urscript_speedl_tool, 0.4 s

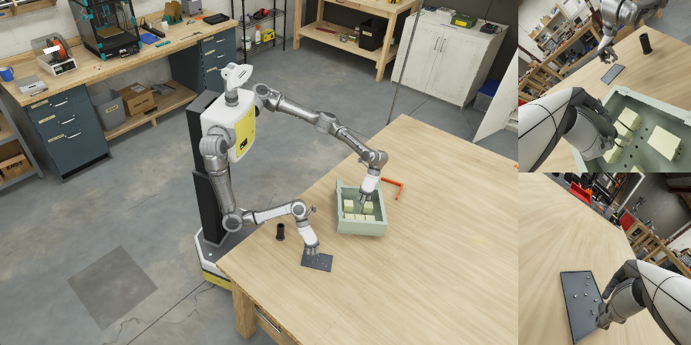R 230 1491 1048, 0 100 -6, 44 -5 -90, 1, tips 18 38 122, 19 63 124, 7 47 80, -11 44 71. L 520 1394 1303, 6 100 4, 48 -7 87, 22, tips 15 -31 133, 27 -69 134, 7 -69 134, -11 -46 61. Base. Camera 1554, -1 68 74, 100 1 0

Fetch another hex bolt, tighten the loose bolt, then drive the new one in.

speedl(in_tool([-0.035, -0.006, 0.055, 0.10, 0.06, 0.30]), a=5) # right
rq_move(253) # right
set_thumb([0.000, 0.000, 0.000]) # right
set_index([0.000, 0.000, 0.000]) # right
set_middle([0.000, 0.000, 0.000]) # right
set_ring([0.000, 0.000, 0.000]) # right
speedl(in_tool([0.000, -0.002, 0.022, 0.00, 0.00, 0.00]), a=5) # left
rq_move(239) # left
set_thumb([0.000, 0.000, 0.000]) # left
set_index([0.000, 0.000, 0.000]) # left
set_middle([0.000, 0.000, 0.000]) # left
set_ring([0.000, 0.000, 0.000]) # left
set_base([0.000, 0.000, 0.000])
